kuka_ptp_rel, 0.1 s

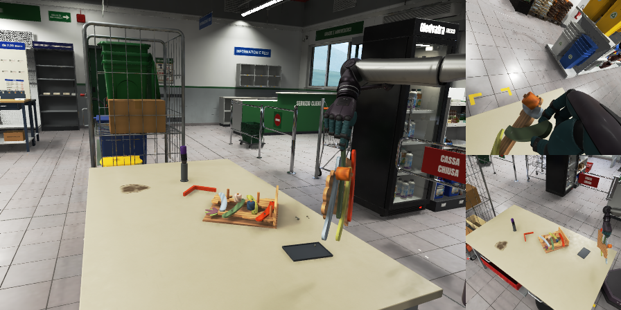R joints -18 25 -2 64 37 101 -103, 464 236 411, -1 0 -100, -55 83 0, 10, tips 17 30 124, 18 65 125, 7 45 63, -10 43 56, -22 42 51. Torso joints 642. Base. Camera -210 895 573, 88 -42 -22, -42 -91 3

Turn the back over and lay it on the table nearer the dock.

PTP_REL {A1 0.01, A2 -0.05, A3 0.00, A4 0.05, A5 0.00, A6 0.00, A7 -0.02}
GRIP(0.0)
SET_base({forward -0.5, left -6.5, turn_left 1.03})
